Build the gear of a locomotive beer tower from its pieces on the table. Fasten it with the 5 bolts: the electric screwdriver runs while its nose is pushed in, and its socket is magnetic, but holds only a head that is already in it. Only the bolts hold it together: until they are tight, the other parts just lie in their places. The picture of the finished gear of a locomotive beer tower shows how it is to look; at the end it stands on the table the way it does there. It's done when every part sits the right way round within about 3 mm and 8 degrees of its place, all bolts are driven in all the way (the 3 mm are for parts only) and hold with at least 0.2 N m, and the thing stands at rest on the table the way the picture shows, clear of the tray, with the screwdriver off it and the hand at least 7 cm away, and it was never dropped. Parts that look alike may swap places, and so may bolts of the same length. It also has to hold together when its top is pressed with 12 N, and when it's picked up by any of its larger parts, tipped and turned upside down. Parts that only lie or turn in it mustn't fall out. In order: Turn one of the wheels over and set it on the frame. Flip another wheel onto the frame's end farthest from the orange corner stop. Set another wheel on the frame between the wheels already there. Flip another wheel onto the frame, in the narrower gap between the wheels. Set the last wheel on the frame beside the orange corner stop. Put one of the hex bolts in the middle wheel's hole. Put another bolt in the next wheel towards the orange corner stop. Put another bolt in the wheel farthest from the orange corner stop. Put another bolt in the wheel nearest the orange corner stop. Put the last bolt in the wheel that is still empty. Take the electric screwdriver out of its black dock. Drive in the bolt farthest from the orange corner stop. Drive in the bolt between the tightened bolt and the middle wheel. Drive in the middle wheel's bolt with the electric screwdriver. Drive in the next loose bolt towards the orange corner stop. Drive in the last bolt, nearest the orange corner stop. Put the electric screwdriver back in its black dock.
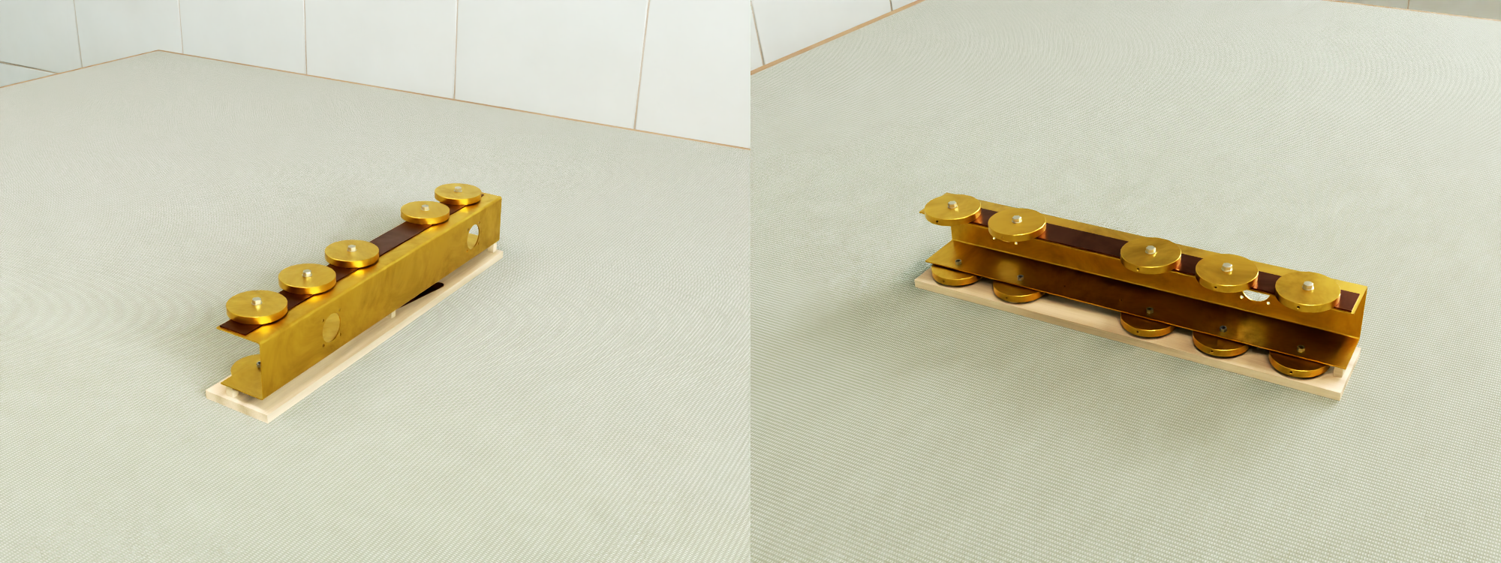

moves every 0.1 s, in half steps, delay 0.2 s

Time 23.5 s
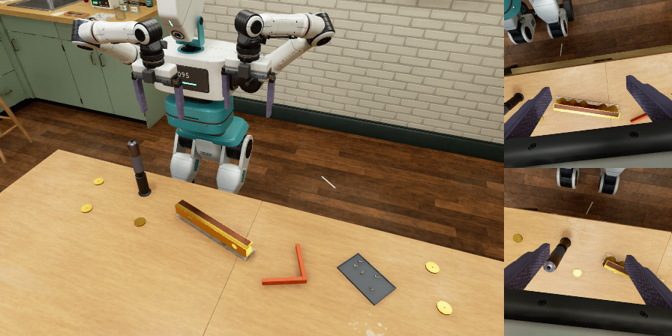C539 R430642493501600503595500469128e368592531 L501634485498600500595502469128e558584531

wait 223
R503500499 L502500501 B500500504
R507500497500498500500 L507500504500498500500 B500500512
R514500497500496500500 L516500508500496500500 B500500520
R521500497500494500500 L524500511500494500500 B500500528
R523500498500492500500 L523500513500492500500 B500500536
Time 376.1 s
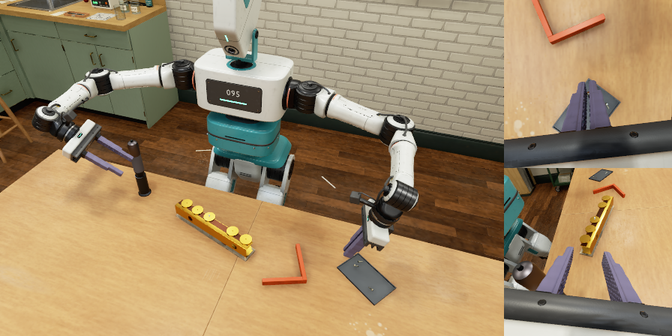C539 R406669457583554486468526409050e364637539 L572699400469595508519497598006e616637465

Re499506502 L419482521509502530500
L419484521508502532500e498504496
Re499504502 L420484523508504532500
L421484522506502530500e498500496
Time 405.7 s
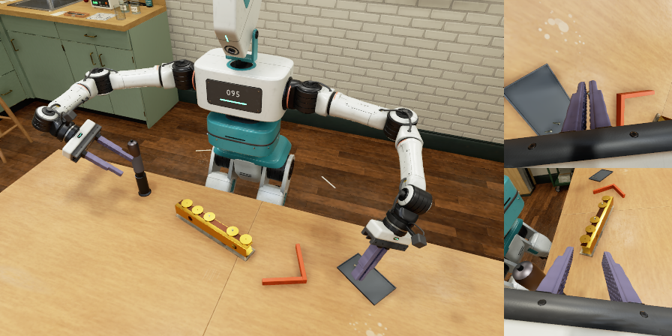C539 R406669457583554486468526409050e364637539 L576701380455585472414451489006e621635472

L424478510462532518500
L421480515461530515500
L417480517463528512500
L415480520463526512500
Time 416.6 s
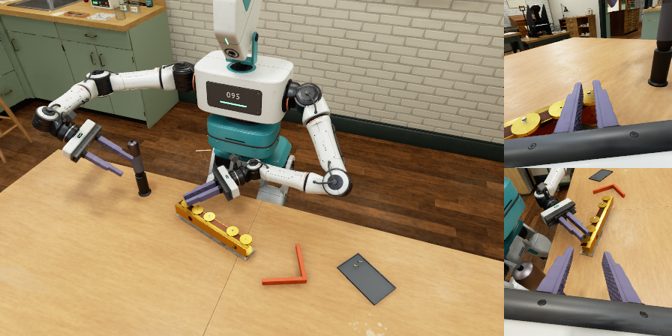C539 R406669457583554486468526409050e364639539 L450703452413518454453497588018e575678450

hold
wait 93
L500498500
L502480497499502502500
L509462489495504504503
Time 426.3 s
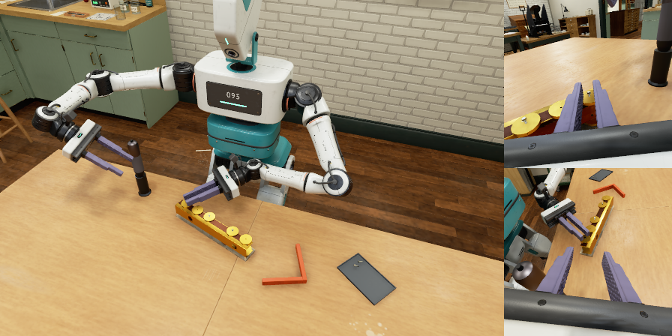C539 R406669457583554486468526409050e364639539 L450703452413518454453497588018e575678450

L525450473488506499500
L540446454483508493500
L554452444480508487496
L563460441478508483500
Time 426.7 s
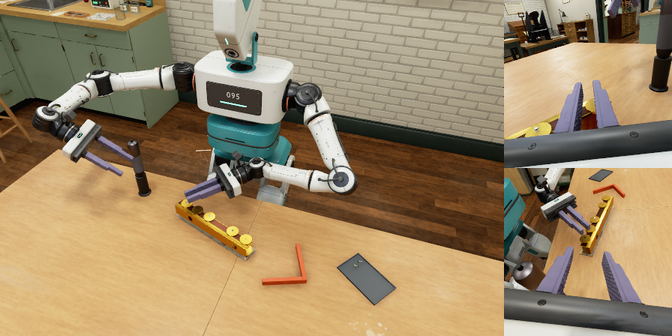C539 R406669457583554486468526409050e364639539 L453694448411515456456503590021e584669447

L566466436478508483500
L569472433479506484506
L574480436481504485500
L577486438484504485500
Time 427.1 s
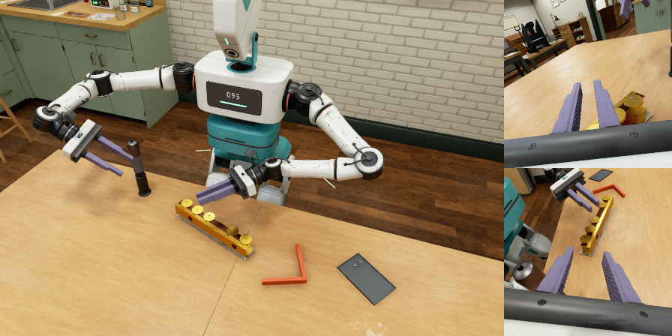C539 R406669457583554486468526409050e364639539 L467686434411519459463523590017e601651452

L582490442488504485500
L584492445492504487500
L586496449492504490500
L587498452495502489500
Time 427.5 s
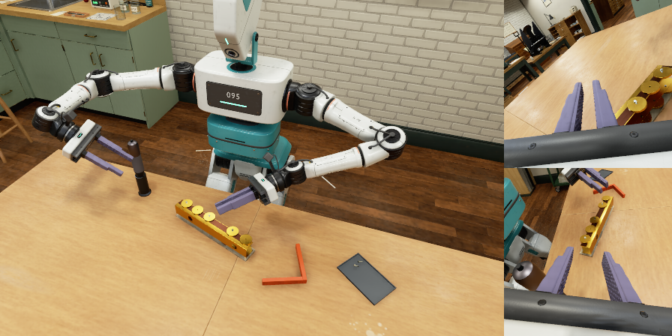C539 R406669457583554486468526409050e364639539 L485682421412524460470536588017e616642465

L589502456496502488500
L593500458499504487500
L597504466502504487500
L598506471503502485500
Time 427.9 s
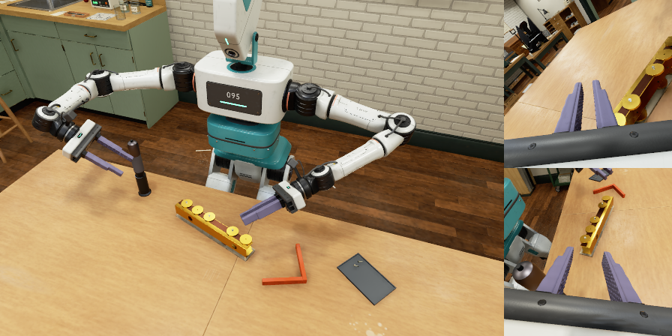C539 R406669457583554486468526409050e364639539 L504682410413530461475542587017e624640477

L597512473505502482500
L596514475509500479500
L598514479513498477500
L598514483514498476500
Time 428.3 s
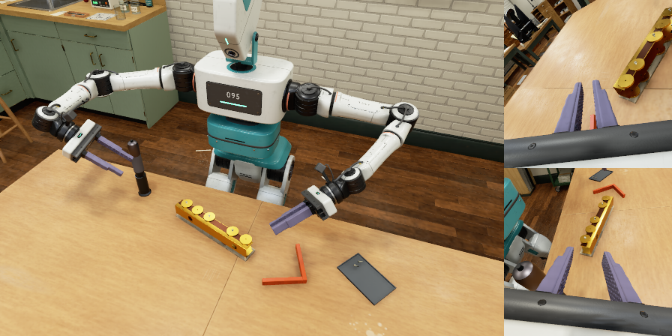C539 R406669457583554486468526409050e364639539 L526684404417542464482542589017e627636486

L595520486516496472500
L593524490520492470500
L591528493522488467500
L588530498522488464500
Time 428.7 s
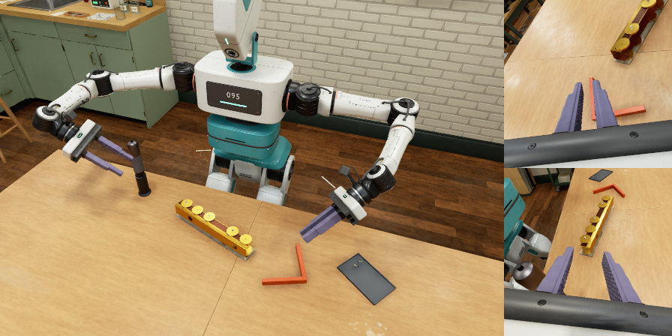C539 R406669457583554486468526409050e364639539 L548687400428561468488534593017e628635488

L582534499522486464500
L577538500523482462500
L573544503524482461500
L567548504524482461500
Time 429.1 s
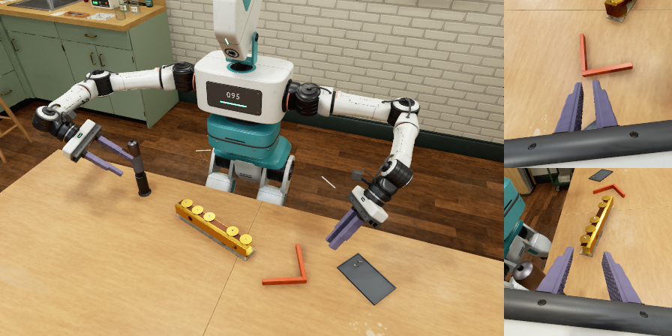C539 R406669457583554486468526409050e364639539 L567694399450583473485522596017e627635486

L560554504522482459500
L552558505522484459500
L539558507522490464500
L527554503519494472500
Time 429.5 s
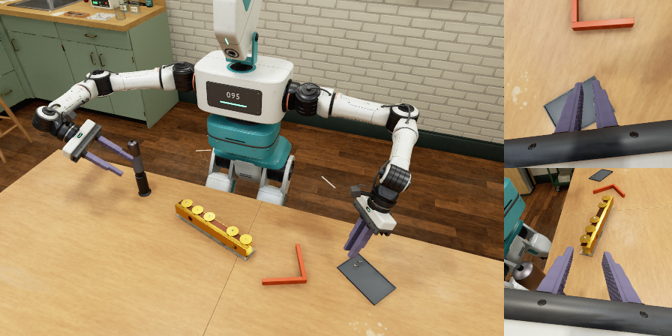C539 R406669457583554486468526409050e364639539 L581705400481597485476511597017e624638477

L513544502515498481500
L505532503509500489500
L501518503503500495500
hold
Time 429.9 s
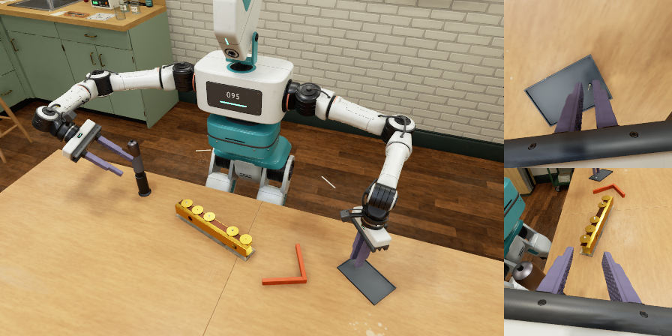C539 R406669457583554486468526409050e364639539 L586716401499600497474502596017e619642469

L498500499
hold
hold
hold
hold
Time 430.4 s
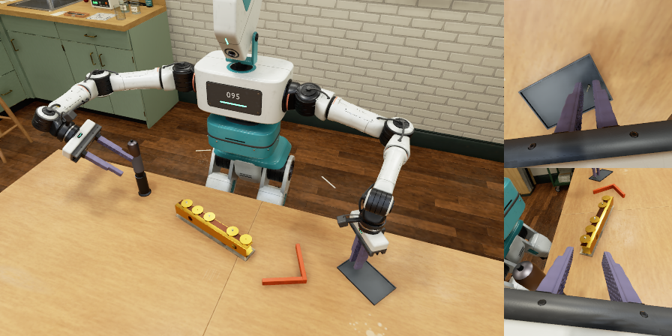C539 R406669457583554486468526409050e364639539 L586718401501600498474502596017e619643469

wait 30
L500504500501500498500
L499510502
L499512502
L500510500
L502508501
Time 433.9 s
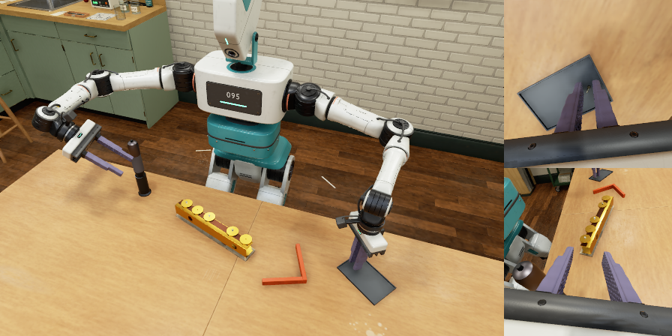C539 R406669457583554486468526409050e364639539 L586719401502600499474502596017e618643469

L502508501
L502508501
hold
L500502500
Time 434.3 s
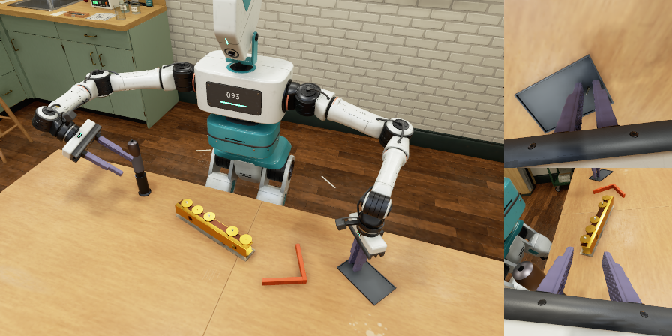C539 R406669457583554486468526409050e364639539 L587721401502600499474502596017e618643469

L500502500500500500483
hold
hold
hold
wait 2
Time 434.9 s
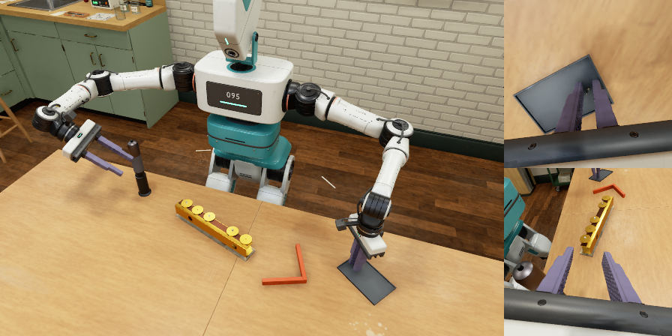C539 R406669457583554486468526409050e364639539 L587721401501600498474502596006e618643469

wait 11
L501496498
L501490498
L501488491
L503490485
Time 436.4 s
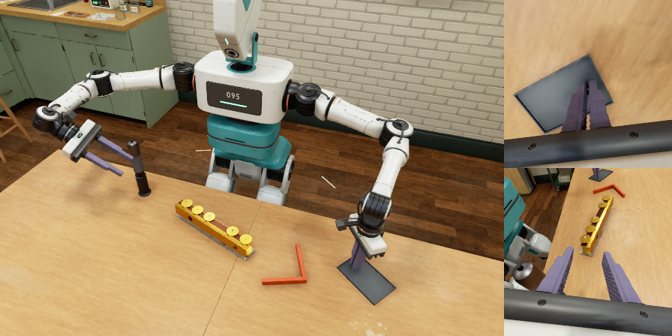C539 R406669457583554486468526409050e364639539 L587720401502600499474502596006e618643469

L504500483
L503508488
L503512492
L502510497500500500515
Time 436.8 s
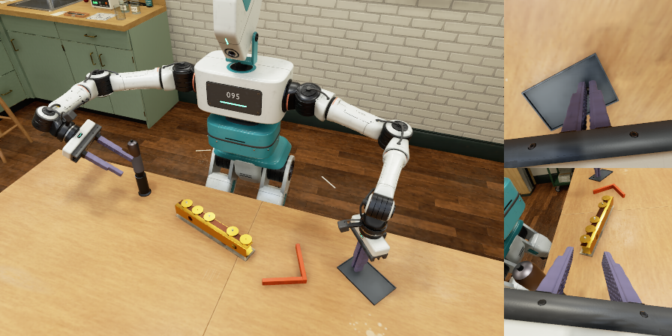C539 R406669457583554486468526409050e364639539 L587720398501600499474502596006e617644467

L500506500500500500507
hold
hold
hold
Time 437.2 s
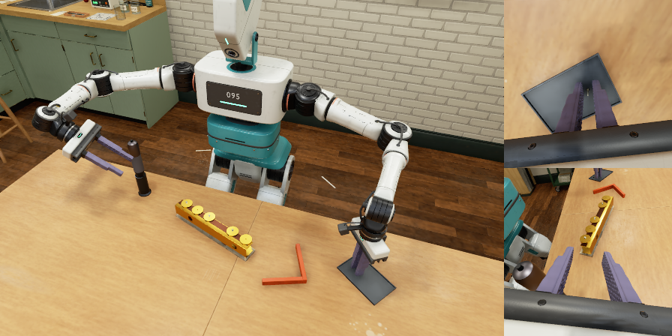C539 R406669457583554486468526409050e364639539 L587721398502600499474502596021e617644466

hold
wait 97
L500498500500500500507
L500486500500504500500
L498474499500508500500
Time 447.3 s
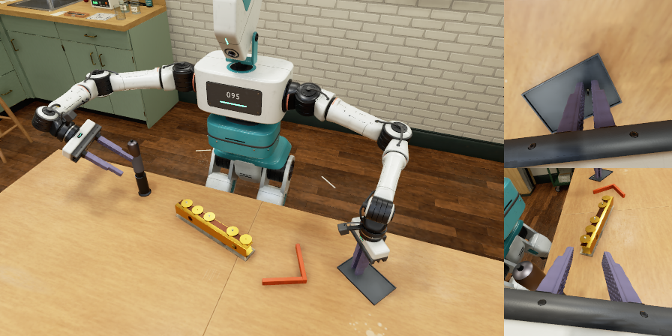C539 R406669457583554486468526409050e364639539 L587721398501600499474502596013e617644467

L496474499500516500500
L494480501500522500500
L493490500500522500500
L493498500500520500500
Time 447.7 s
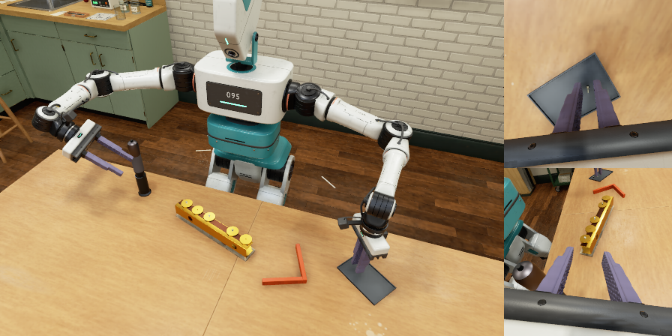C539 R406669457583554486468526409050e364639539 L587716398501600498485502599020e617643467

L496508499500514500500
L498512499500508500500
L500510500
hold
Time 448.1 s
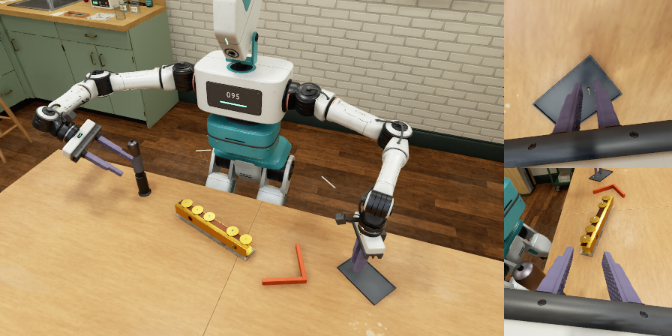C539 R406669457583554486468526409050e364639539 L586717398501600498496502600020e617644466

hold
hold
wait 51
L501504498500494500500
L501508498500488500500
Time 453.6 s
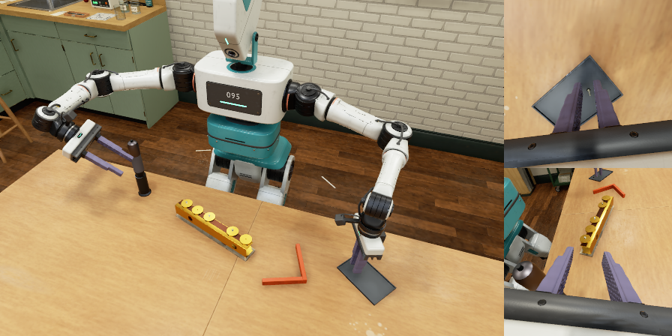C539 R406669457583554486468526409050e364639539 L586718398501600498496502600020e617644466

L501510498500486500500
L501508498500488500500
L498508499
L497508501500498500500
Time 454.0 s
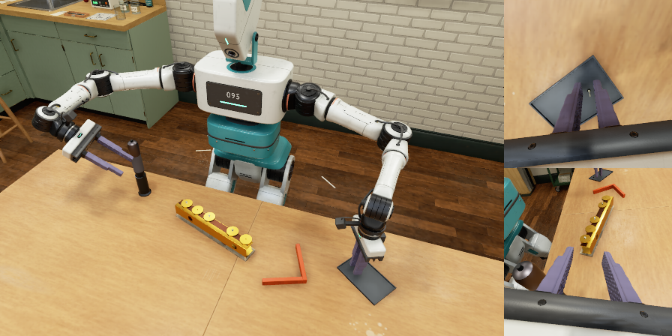C539 R406669457583554486468526409050e364639539 L586719397501600498487502599020e616644466

L499508502
L500506500
L500506500
hold
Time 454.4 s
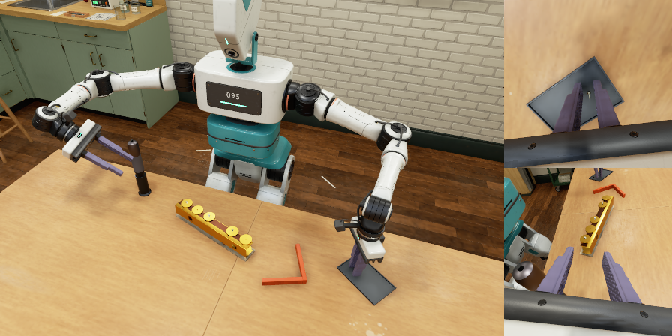C539 R406669457583554486468526409050e364639539 L586721397501600498486502599020e616645466

L500502500
L500502500500500500480
hold
hold
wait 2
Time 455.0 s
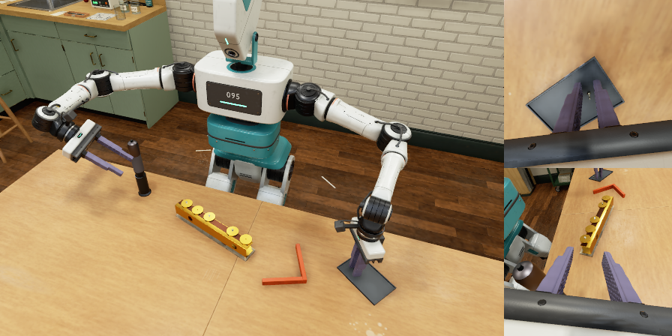C539 R406669457583554486468526409050e364639539 L586721397501600498486502599014e616645466

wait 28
L500500500
L497484501
L490462501502502504500
L473442504504504512500
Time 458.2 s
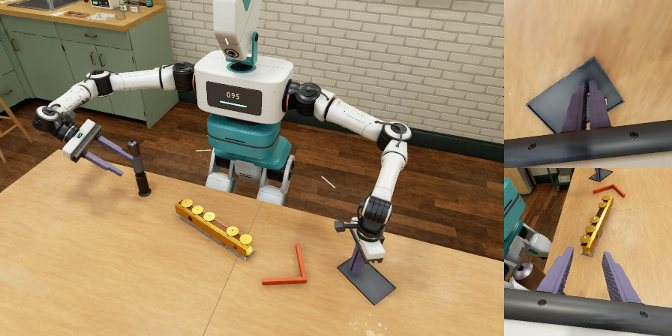C539 R406669457583554486468526409050e364639539 L586720398501600498486502599006e616645466

L457432510504504519500
L441434513506506528500
L430444516507510533500
L421454517508510539500
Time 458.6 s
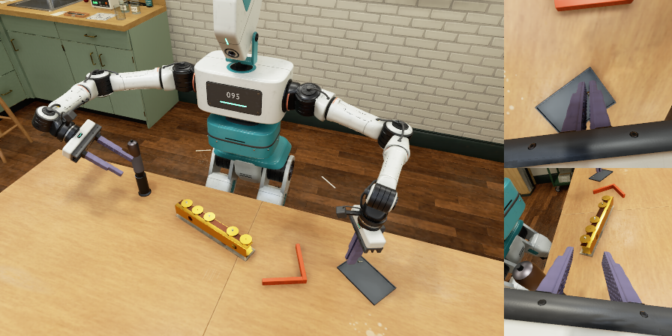C539 R406669457583554486468526409050e364639539 L577706399487599501490497599006e617642466

L417460517507510540500
L414468517506510542500
L410474517504510541500
L411478515504510541500e498504496
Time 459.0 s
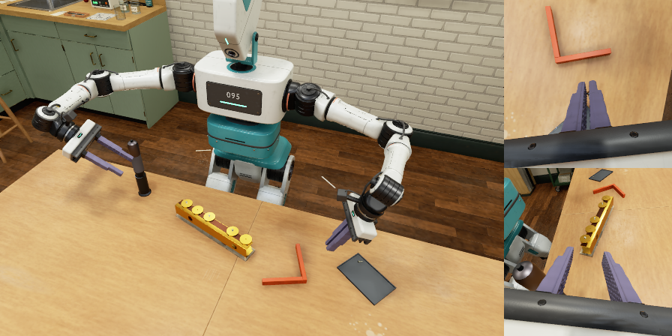C539 R406669457583554486468526409050e364639539 L559697403459591508499491600006e616643466

L411484515503510543500
L413486515502508544500
L414490517503508543500
L414494517502506544500
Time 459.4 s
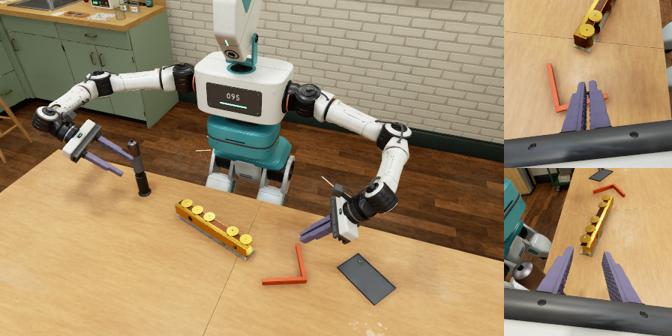C539 R406669457583554486468526409050e364639539 L539693407433573514510490599006e615645465

L412500516500506543500
L412502516500506543500
L414504517500504543500
L420512516500502540500
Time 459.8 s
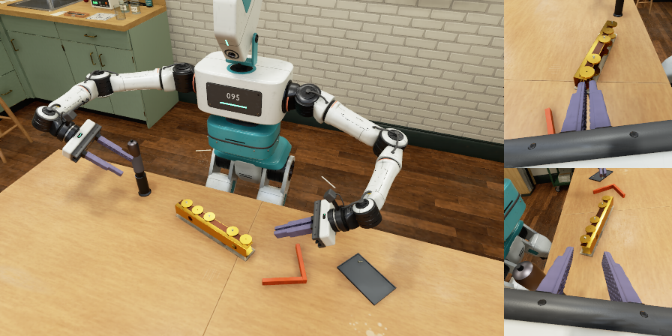C539 R406669457583554486468526409050e364639539 L519692411414548519518493598006e613652463

L427516516498502535500
L442522512498502528500
L460524507499502519500
L481520504501500510500
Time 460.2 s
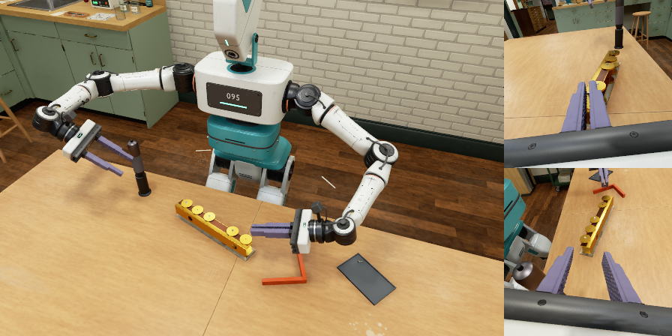C539 R406669457583554486468526409050e364639539 L504696414405523521521499598006e607662461

L493516503
L499514502
L500512500
hold
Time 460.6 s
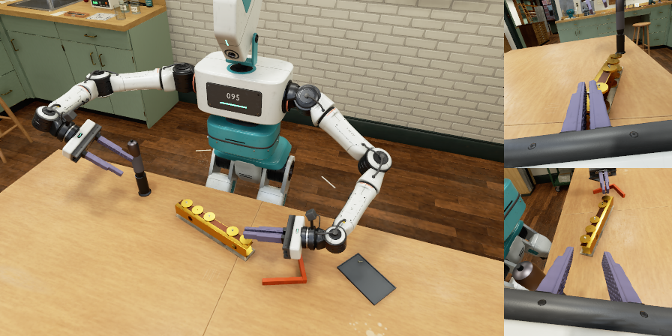C539 R406669457583554486468526409050e364639539 L501700415404519521521500598006e605666460

hold
hold
hold
hold
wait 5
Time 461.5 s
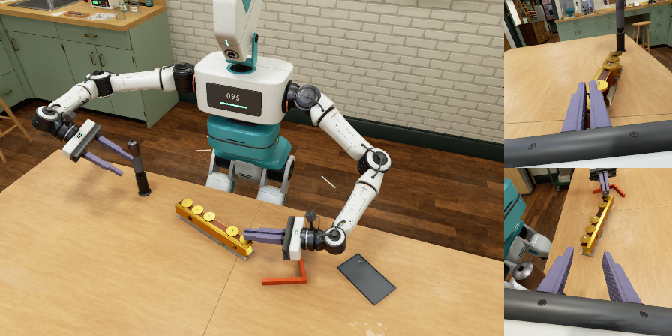C539 R406669457583554486468526409050e364639539 L501700415404519521521500598006e604666460

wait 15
L500502500499500502500
L500502500499500504500
L500502500
L500504500
hold
L500502500
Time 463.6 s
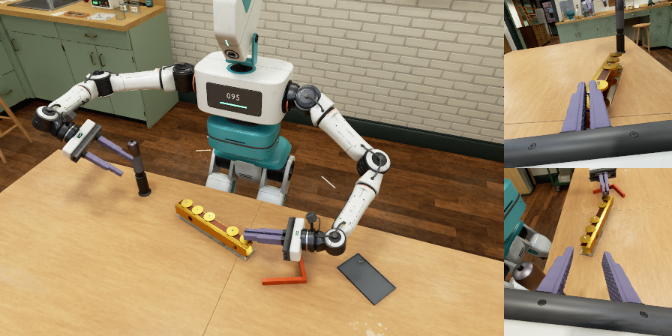C539 R406669457583554486468526409050e364639539 L501701415404517521521501598006e604667460

L500502500
L500504500
hold
hold
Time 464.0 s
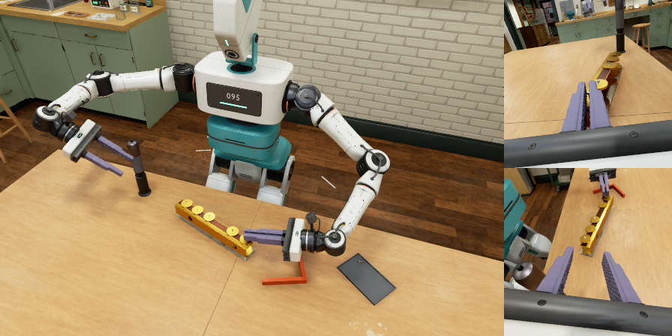C539 R406669457583554486468526409050e364639539 L501702415404517521521501598006e604668460

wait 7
L500502500
L500504500499500502500
L499506502
hold
L500502500
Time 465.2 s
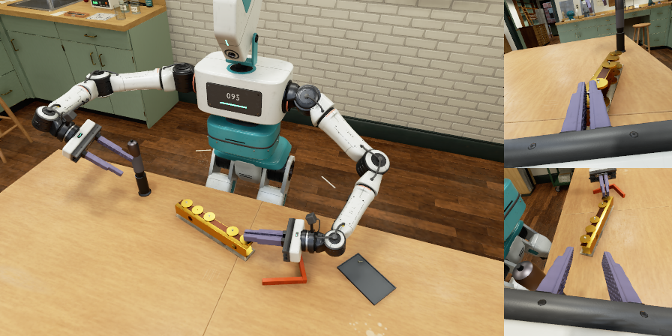C539 R406669457583554486468526409050e364639539 L501702415404517521521501598006e604668461

L500502500
hold
L500502500500500500514
L500502500500500500512
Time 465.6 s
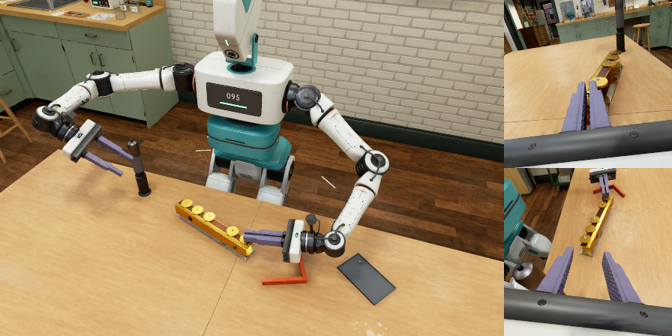C539 R406669457583554486468526409050e364639539 L501703415404517521521501598006e603669461

hold
hold
hold
hold
hold
